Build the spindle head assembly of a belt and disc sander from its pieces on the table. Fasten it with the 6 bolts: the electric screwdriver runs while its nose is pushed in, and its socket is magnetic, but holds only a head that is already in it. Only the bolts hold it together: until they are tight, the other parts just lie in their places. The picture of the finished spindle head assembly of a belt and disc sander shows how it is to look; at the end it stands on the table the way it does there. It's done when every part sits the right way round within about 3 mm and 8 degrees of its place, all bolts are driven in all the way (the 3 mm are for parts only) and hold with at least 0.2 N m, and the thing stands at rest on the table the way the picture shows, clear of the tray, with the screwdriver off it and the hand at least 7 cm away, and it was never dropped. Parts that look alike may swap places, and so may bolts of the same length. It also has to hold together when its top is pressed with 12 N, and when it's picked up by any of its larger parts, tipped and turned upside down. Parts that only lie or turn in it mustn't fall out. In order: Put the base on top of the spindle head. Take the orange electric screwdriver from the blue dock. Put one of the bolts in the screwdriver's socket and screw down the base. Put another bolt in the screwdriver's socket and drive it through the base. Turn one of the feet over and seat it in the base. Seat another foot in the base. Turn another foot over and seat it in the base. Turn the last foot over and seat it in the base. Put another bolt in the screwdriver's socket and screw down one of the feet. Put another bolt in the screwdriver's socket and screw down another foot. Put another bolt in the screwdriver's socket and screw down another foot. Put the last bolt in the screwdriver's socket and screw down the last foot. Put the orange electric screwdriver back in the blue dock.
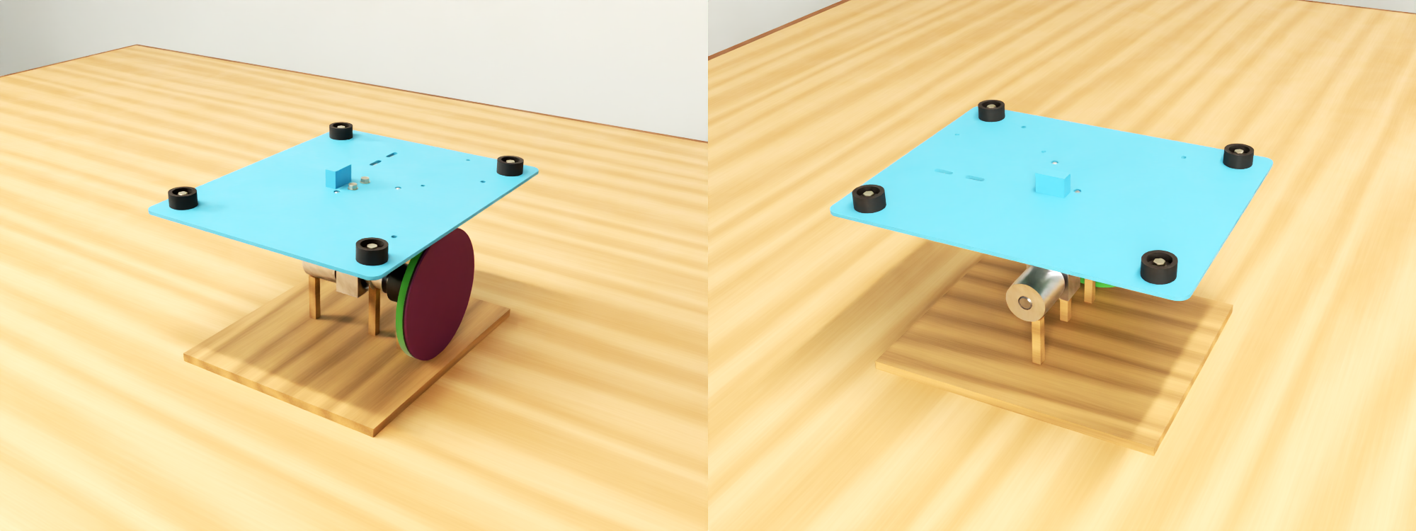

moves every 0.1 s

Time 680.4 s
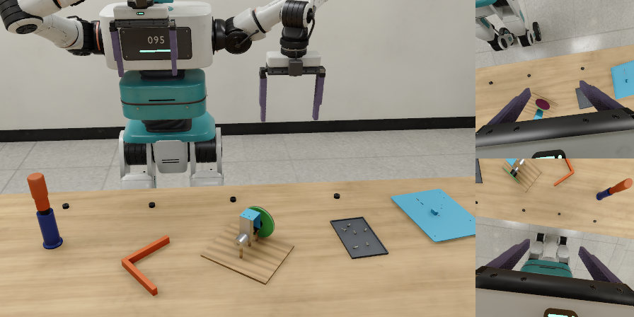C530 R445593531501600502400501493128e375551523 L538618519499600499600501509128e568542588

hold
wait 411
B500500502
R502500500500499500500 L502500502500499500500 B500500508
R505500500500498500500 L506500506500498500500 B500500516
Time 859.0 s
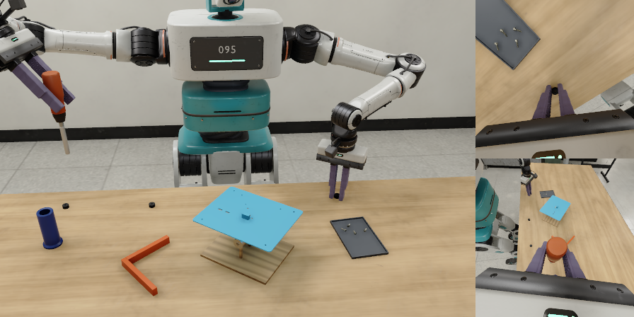C530 R413590476562578489482500402037e363574552 L579681519504600507409501542017e629601567

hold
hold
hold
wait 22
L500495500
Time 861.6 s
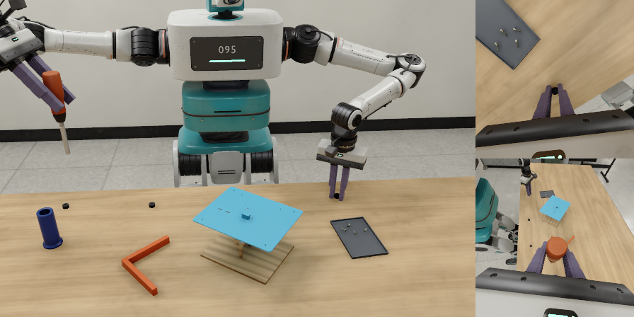C530 R413589476562577489482500402037e363574552 L579681519504600507409501542017e629601567

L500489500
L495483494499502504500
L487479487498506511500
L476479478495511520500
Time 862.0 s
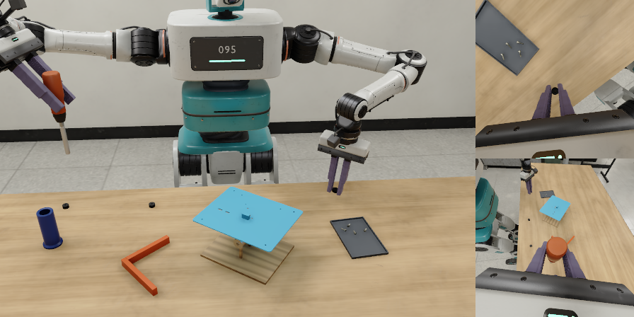C530 R413590476562577489482500402037e363574552 L575673515493600505413491548017e630598568

L465482470491516528500
L460481464487517531500
L460477462484517532500
L460475461481516532500
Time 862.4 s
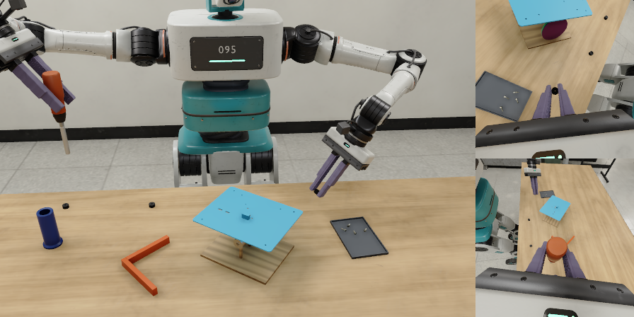C530 R413589476562577489482500402037e363574552 L558664499448585493439469573017e630598569

L461475460479514532500
L461476459477512531500
L461477459475510530500
L462477461474508530500
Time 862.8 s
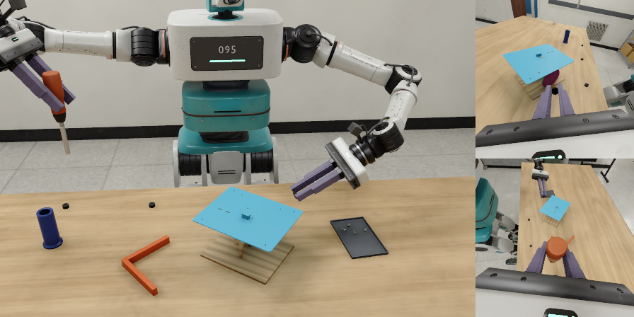C530 R413589476562578489482500402037e363574552 L540653481414548482468477592017e627608564

L464476463474505529500
L470482469477503524500
L476491478482501518500
L485501488489500511500
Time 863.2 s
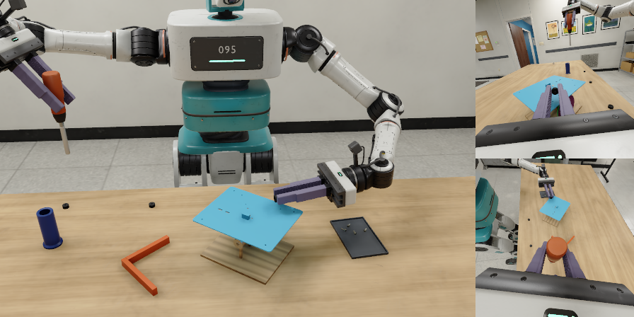C530 R413590476562578489482500402037e363574552 L528647469403510477477498597017e615627556

L494509497
L499509501
hold
L499501501500500500500
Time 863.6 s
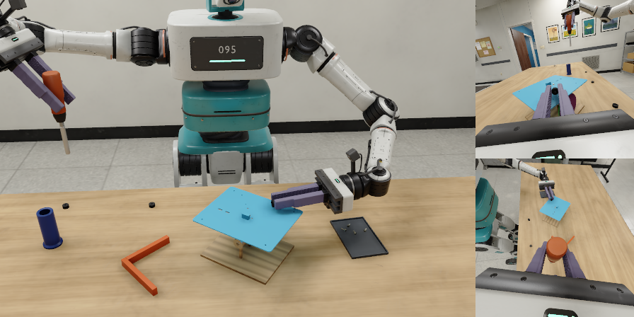C530 R413589476562577489482500402037e363574552 L528649468403508476476499597017e612630556

hold
hold
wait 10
L500501500
L500503499
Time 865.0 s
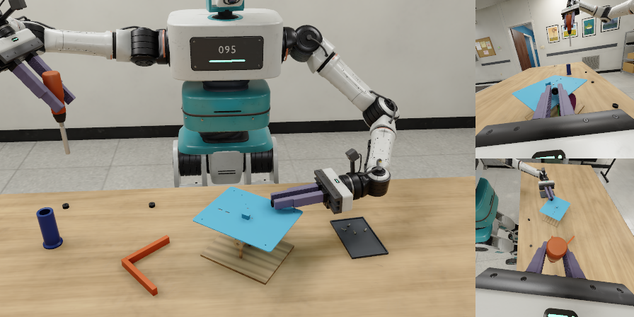C530 R413589476562577489482500402037e363574552 L527650468403508476476499597017e612631556

L500504499
L500503500
L500502501
hold
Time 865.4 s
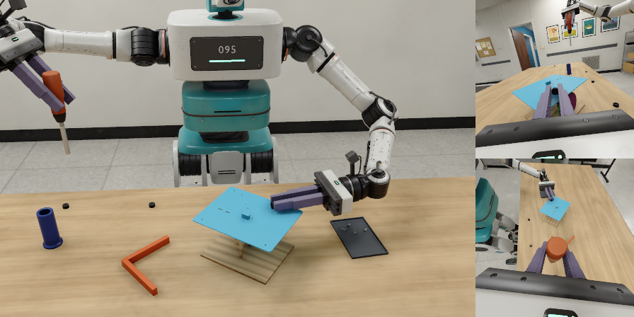C530 R413589476562577489482500402037e363574552 L527651468403508476476499597017e611631556

L500502501500500500515
L500502501500500500511
hold
hold
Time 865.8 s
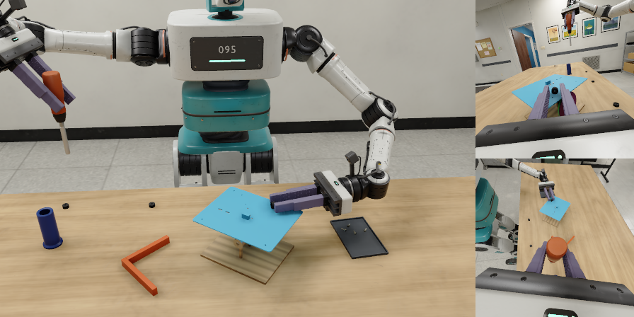C530 R413590476562577489482500402037e363574552 L527651468403508476476499597032e611632556

hold
hold
hold
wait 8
L500496500
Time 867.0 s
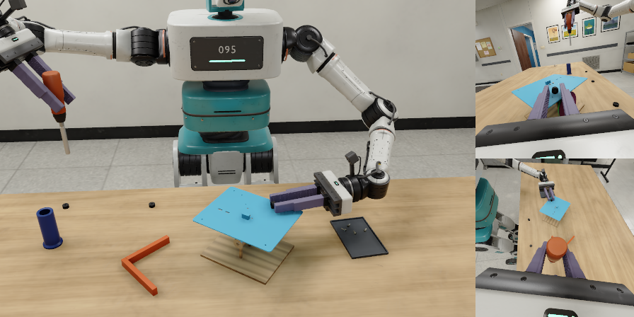C530 R413589476562577489482500402037e363574552 L527651468403508476476499597028e611631556

L500490500
L498488499501500494505e511484496
L496491499504501484500
L495496500507501474500
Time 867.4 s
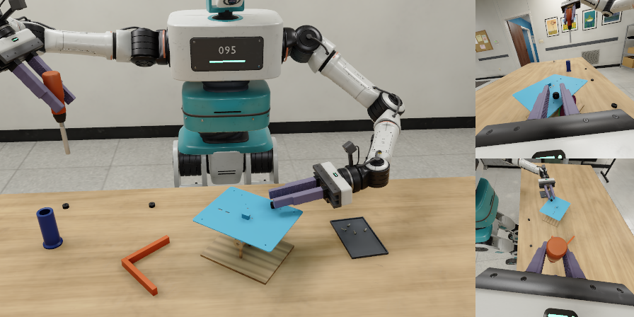C530 R413590476562578489482500402037e363574552 L527647468404515477476499597028e616624554

L495501501508500466500
L496504500508500461497
L498505499509500459500
L499504499510499458500
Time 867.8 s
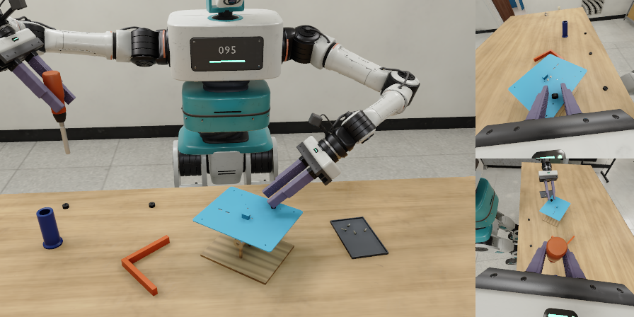C530 R413589476562578489482500402037e363574552 L524648468430570484477500597030e616603540

L501501499510499458500
L503498499509500458500
L503497499509500458500
L503496500509499459500
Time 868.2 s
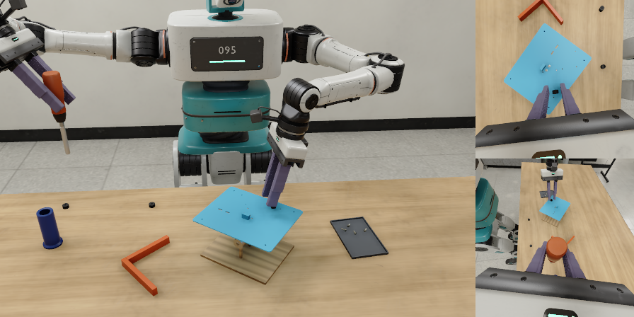C530 R413589476562578489482500402037e363574552 L524648468487599496477500597030e593585518

L502495502508500462500
L501494502507500470500
L500496502505500480500
L500498501503500489500e471493497
